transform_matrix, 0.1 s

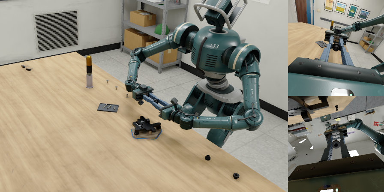R 440 -14 150, 0 100 0, -100 0 0, 25. L 440 13 150, 0 -100 0, -100 0 0, 34. Base. Camera 1401 1041 948, -57 -67 -48, -78 62 6
right matrix: -0.002 -1.000 0.001 0.440 -0.002 0.001 1.000 -0.014 -1.000 0.002 -0.002 0.150; gripper: 0.025
left matrix: 0.004 -1.000 0.003 0.440 -0.004 -0.003 -1.000 0.013 1.000 0.004 -0.004 0.150; gripper: 0.034
base: 0.000 0.000 0.000

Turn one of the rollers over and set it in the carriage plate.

right matrix: -0.002 -1.000 0.002 0.440 -0.002 0.002 1.000 -0.015 -1.000 0.002 -0.002 0.150; gripper: 0.019
left matrix: 0.002 -1.000 0.003 0.441 -0.023 -0.003 -1.000 0.015 1.000 0.002 -0.023 0.150
